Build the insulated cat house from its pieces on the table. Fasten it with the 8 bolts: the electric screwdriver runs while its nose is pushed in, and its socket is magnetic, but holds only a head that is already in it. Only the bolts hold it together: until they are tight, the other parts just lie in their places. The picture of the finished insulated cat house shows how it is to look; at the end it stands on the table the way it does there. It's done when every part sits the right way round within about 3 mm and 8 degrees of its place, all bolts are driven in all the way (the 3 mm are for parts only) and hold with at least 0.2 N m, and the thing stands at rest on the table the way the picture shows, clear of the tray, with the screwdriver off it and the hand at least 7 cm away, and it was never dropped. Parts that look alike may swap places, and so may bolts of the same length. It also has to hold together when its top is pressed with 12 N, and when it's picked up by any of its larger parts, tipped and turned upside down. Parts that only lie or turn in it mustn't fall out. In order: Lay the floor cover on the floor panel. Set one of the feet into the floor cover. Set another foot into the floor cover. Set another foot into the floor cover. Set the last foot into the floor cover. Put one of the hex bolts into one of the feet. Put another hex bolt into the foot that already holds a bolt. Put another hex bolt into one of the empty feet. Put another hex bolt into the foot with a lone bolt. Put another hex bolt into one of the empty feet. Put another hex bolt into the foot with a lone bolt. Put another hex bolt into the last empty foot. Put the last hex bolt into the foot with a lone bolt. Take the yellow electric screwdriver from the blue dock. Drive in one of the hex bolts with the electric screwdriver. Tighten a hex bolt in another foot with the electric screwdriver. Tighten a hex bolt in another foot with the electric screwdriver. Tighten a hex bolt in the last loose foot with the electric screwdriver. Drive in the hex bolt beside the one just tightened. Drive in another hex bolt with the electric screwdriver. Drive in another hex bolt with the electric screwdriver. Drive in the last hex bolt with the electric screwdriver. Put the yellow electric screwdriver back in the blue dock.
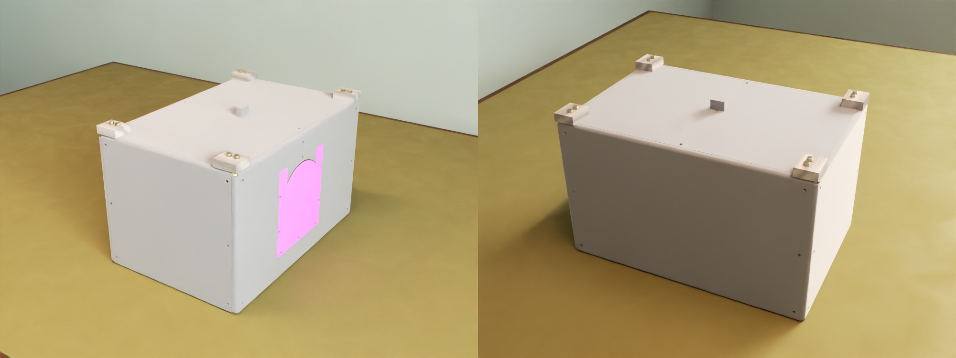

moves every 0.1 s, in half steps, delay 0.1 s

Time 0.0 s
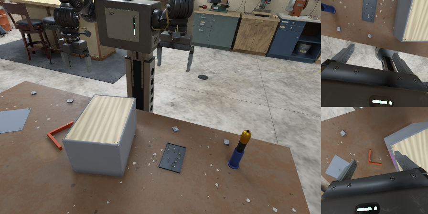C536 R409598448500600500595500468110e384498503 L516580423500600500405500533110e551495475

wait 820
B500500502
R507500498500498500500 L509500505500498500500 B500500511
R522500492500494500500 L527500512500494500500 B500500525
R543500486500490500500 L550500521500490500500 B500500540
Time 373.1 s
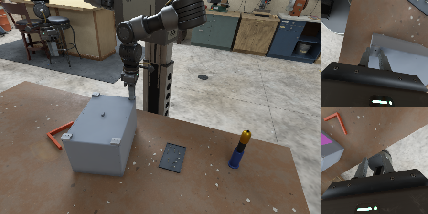C536 R358604500513597480427522564039e329525570 L472624434500600500492500400025e524528419

L498504499
L500502497
hold
L503500497
L505500497
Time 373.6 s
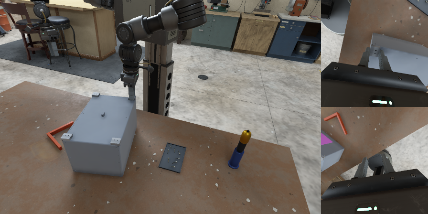C536 R357604500513597480427523564039e329525570 L471625433500600500492500400025e525528419

L507500498
hold
L506500499
L504500501
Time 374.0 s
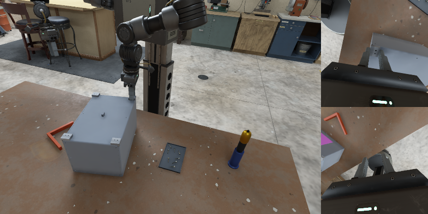C536 R357604500513597480427523564039e329525570 L471625433499600500492500400025e525529419

hold
hold
hold
hold
hold
hold
hold
hold
L504500501
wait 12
L504500501500502500514
L504500501500502500512
hold
hold
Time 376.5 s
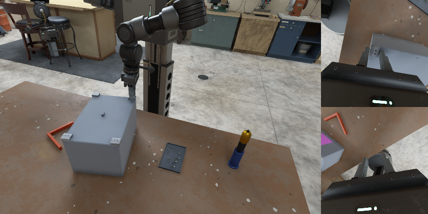C536 R357604500513597480427522564039e329525570 L472625434499600500491500400039e525529419

hold
hold
hold
L500500500
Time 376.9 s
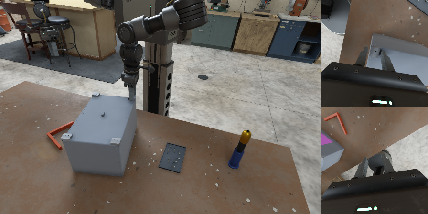C536 R357604500513597480427523564039e329525570 L472625434499600500491500400037e525528419

hold
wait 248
L500496500
L500490500
L500482500
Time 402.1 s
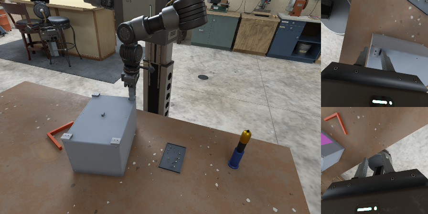C536 R357604500513597480427522564039e329525570 L472624434499600500491500400037e525528419

L503476500500498500500
L505472497500492500500
L508472491497482500503
L515478482496466502500
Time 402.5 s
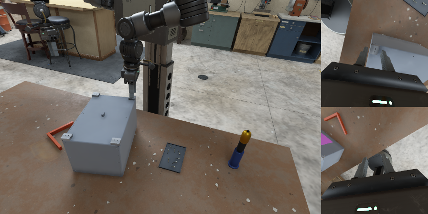C536 R357604500513597480427523564039e329525570 L473619433499600500495500400037e527524419

L523486472496448502497
L534492463495430503500
L540496455491416505492e543498499
L542498452491408508500
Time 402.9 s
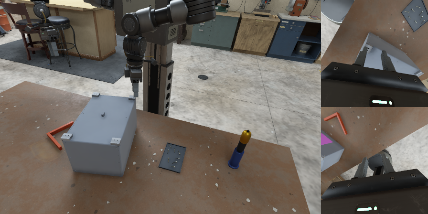C536 R357604500513597480427523564039e329525570 L478616427498600495536496407033e535524419

L542498449491406508500
L545500449491406511500e550502503
L544500451491406514497e545488506
L542504452491406514500
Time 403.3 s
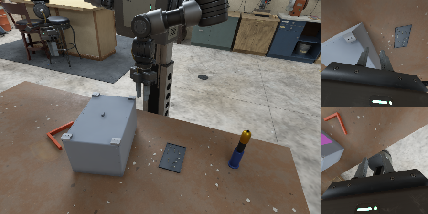C536 R357604500513597480427522564039e329525570 L487616416497599487586496450029e546524420

L540510455493406515500
L536522457493406518500e539522504
L533532460492406519496
L528540466492408522500
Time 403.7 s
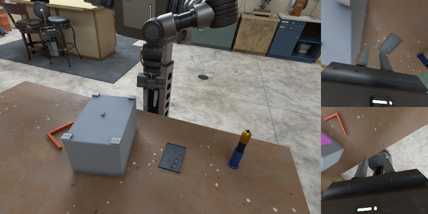C536 R358604500513597480427523564039e329526570 L495619407496598480599507515025e553528420

L524546471492410525500
L526552472492410525500e523540501
L526554472494408526496
L526554469494408529500
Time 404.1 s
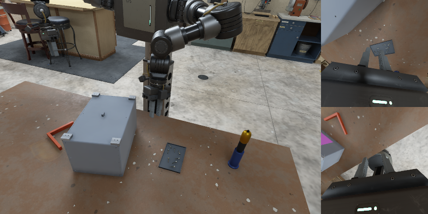C536 R358604500513597480427522564039e329525570 L500629401495596472567524571021e558536421

L526554469493410530500
L524552471493412533500
L526554472495410535497e525542508
L526554472495410537507
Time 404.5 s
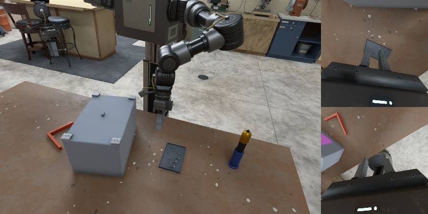C536 R357604500513597480427522564039e329526570 L506641394494594465504535594018e563546422

L526552472495412537500
L525552474496414539500
L526554475495414540496e524544515
L526554472495414543500
